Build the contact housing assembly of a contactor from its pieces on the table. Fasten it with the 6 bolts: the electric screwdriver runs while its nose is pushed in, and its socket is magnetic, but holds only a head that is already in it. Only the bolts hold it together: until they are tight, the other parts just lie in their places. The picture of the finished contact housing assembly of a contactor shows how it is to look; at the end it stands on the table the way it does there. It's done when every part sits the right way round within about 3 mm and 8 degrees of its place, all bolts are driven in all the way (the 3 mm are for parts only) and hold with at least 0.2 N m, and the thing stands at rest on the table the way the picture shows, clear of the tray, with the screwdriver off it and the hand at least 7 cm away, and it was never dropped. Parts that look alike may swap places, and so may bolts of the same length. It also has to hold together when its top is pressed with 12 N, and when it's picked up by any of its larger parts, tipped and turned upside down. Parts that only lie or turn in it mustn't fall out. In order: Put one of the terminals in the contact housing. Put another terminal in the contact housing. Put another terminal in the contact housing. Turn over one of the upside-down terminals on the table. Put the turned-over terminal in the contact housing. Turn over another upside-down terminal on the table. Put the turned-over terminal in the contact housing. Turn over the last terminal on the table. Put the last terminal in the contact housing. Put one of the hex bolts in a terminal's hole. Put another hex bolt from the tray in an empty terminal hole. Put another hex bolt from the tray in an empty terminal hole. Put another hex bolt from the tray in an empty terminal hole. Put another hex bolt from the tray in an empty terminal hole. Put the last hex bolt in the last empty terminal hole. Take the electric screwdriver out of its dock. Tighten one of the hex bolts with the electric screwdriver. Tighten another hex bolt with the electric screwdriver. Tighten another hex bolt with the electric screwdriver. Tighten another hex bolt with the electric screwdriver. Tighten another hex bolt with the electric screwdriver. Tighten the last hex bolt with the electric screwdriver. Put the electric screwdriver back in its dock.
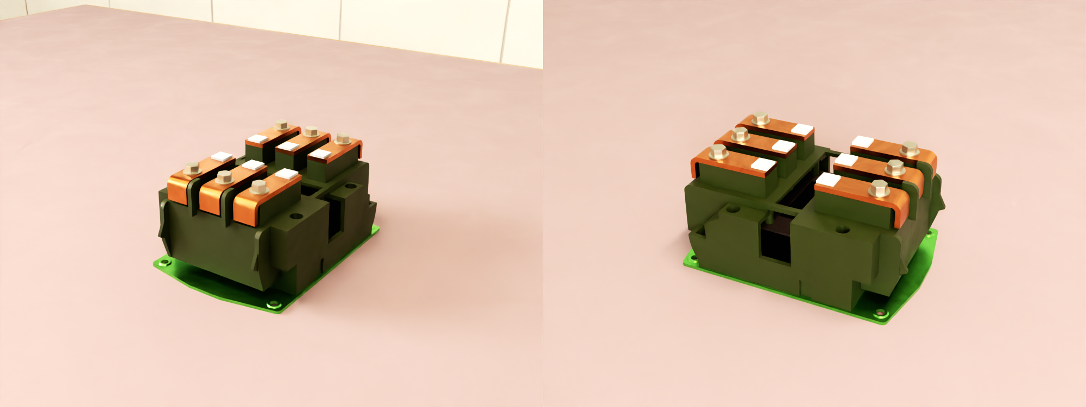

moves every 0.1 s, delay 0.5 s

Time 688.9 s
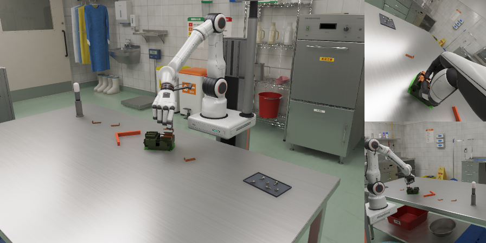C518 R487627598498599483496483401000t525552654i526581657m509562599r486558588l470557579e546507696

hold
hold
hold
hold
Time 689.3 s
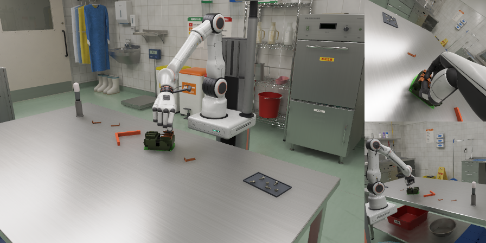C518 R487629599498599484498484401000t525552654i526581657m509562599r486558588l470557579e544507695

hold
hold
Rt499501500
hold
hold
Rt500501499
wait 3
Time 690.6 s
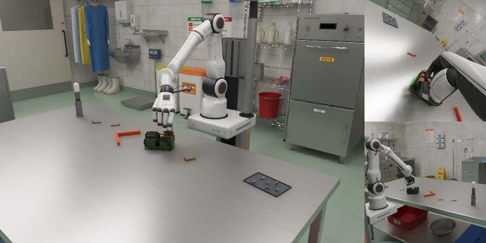C518 R486629599498599484498484401000t524552654i526581657m509562599r486558588l470557579e544507695

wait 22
R500500500
R500502500
R500502501
hold
hold
hold
hold
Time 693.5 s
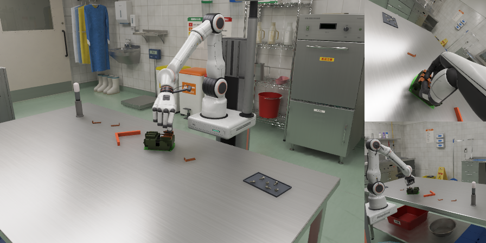C518 R486629599498599484498484401000t524552654i526581657m509562599r486558588l470557579e544507695

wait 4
Ri500499500
hold
Rt500499500i500501500
Rt500498500
Ri500502499
hold
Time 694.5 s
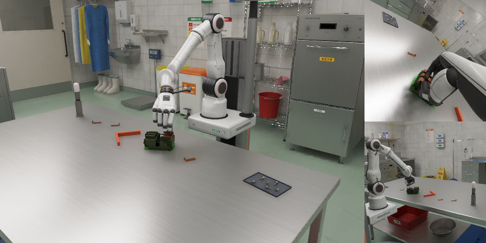C518 R486630599498599484498484401000t524552654i526581657m509562599r486558588l470557579e544507694

Ri500501500
R500498500
R500496500
R500492501
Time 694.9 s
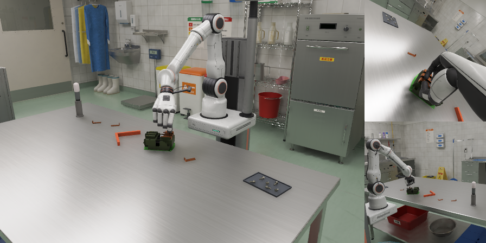C518 R486630599498599484498484401000t524551654i526582657m509562599r486558588l470557579e544507694

R500490501i500501500m500500501r500500501l500500501
R498488501m500500503r500500503l500500502
R497487500l500500502
R495488500m499500503r500500503l500500502
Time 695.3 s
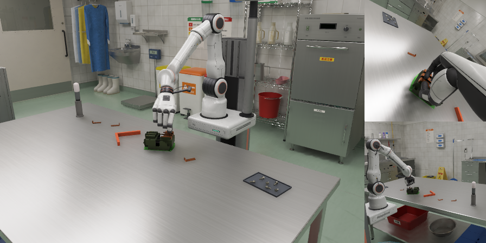C518 R486630599498599484498484401001t524550654i526583656m509562599r486558588l470557579e544507694

R494491501m499500503r500500503l500500502
R495494501m499500503r500499502
Rm500500503r500499502l501499502
hold
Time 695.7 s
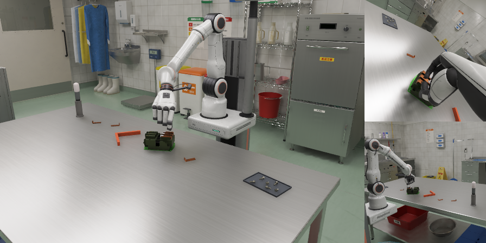C518 R486626599498599484498484401001t524550654i526584656m509562600r486558589l470557580e546507696

hold
hold
hold
hold
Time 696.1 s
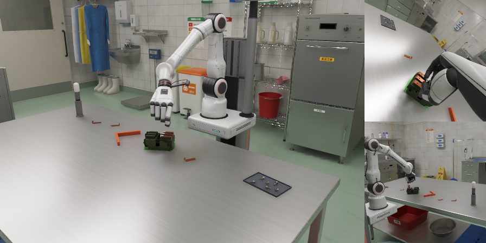C518 R484622599498599484498484401002t524550654i526584657m509561604r486558593l470557583e547507697

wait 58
R500498501
R500497501500500501500
R499496501500500502500
R498496501500500502500
R496496501501500502500
R494496501503500504500t500497500i499503500
R490495502505500506500
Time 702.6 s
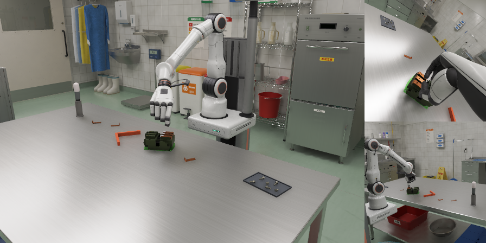C518 R484621599497599484498484401002t524550654i526584657m509561605r486557594l470556584e547507697

R486495503507500508500
R479495505509500512500
R473496507511501516500
R466496510511502520500
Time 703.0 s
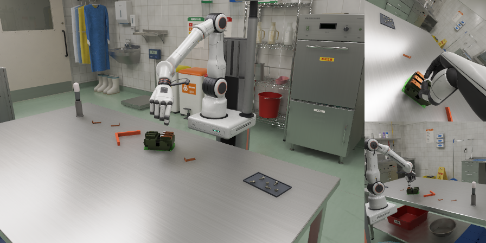C518 R482620599493599486499486401002t524549654i526585657m509561606r486557594l470556584e548507698

R460498514510502522500
R457499518507501522500
R455502522505500523500
R457504526504499523500
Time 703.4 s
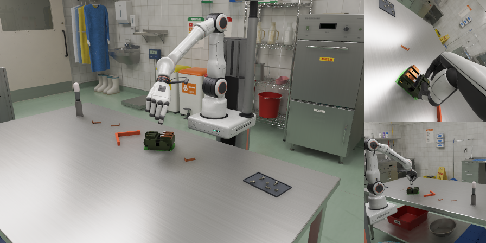C518 R472618602477597499500499400006t524547654i525587657m509561606r486557594l470556584e548507698

R458506529504499522500
R460507531505499521500
R462509533506498520500
R465511536506498519500
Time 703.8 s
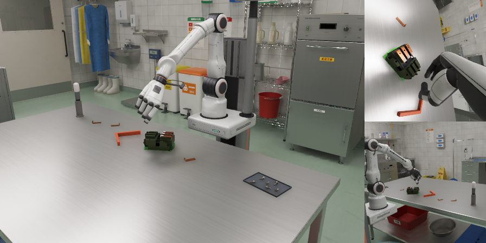C518 R452617609448585510496509400006t524547654i525587657m509561606r486557594l470556584e548507698

R466512539506498518500
R470510539504497514500
R474510539501497511500
R480509535497496506500
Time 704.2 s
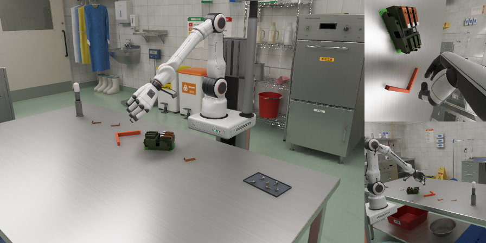C518 R436619619427567513495513401006t524547654i525587657m509561606r486557594l470556584e546507697

R483508533495495502500
R485507532494494498500
R486507532494494495500
R487508532494493493500
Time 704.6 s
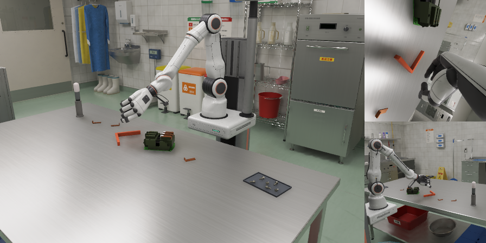C518 R421622635413548512496518402006t524547654i525587657m509561606r486557594l470556584e540507694

R488509532495492492500
R488511533497490489500
R488513533499489487500
R491515527501491488500
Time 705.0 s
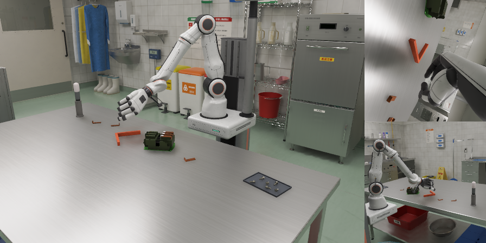C518 R414625648412548500505509401006t524547654i525587657m509561606r486557594l470556584e532508694

R494515520502494490500
R496512511502497494500
R498509504501499497500
hold
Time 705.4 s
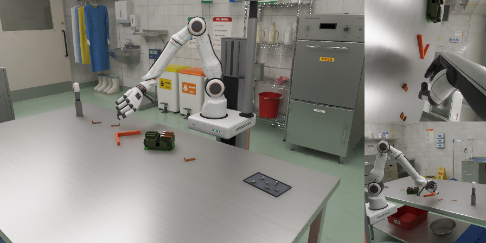C518 R410630661421559484520501402006t524547654i525587657m509561606r486557594l470556584e522511699

R500500500
hold
hold
hold
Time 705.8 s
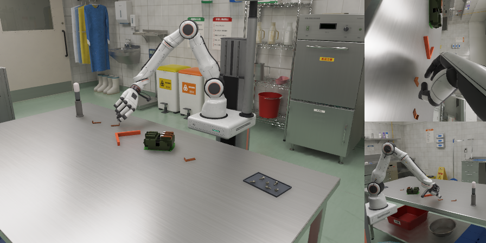C518 R408638668431569478529499404006t524547654i525587657m509561606r486557594l470556584e510516704

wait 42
R502502500500499499500
R505506501
R506509502
R506510501
R504509501
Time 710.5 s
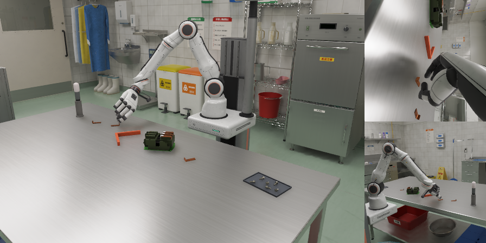C518 R408638668431569479529499404006t524547654i525587657m509561606r486557594l470556584e510516703

R502508500
R501504500
R501501500501500500500
hold
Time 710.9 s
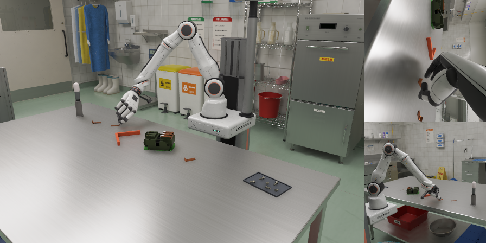C518 R410641668432570478530499405006t524547654i525587657m509561606r486557594l470556584e509516704

R500499500
hold
hold
hold
